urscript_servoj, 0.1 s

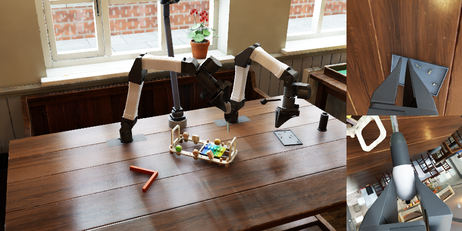R joints 56 13 78 38 100 30, 343 105 236, 58 54 -61, -46 84 30, 34. L joints -34 5 110 59 73 40, 335 395 89, 25 -19 -95, -92 26 -30, 10. Camera 1708 -642 952, -84 30 -44, 34 94 -1
servoj([0.9782, 0.2295, 1.3555, 0.6586, 1.7499, 0.5311]) # right
rq_move(139) # right
servoj([-0.6001, 0.0823, 1.9208, 1.0285, 1.2702, 0.6927]) # left
rq_move(219) # left

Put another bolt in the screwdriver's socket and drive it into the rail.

servoj([0.9655, 0.2791, 1.2309, 0.7878, 1.6764, 0.3227]) # right
rq_move(174) # right
servoj([-0.6230, 0.2214, 1.7759, 1.0794, 1.3828, 0.4722]) # left
